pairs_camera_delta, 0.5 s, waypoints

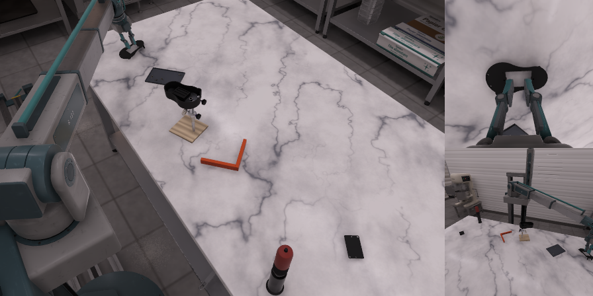R -416 -474 1621, 14 52 84, 68 -67 30, 20. Base. Camera 972, 0 -65 -76

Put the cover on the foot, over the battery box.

position x=+2 y=+10 z=+18 | base forward=+0 left=+0 turn_left=+0.0
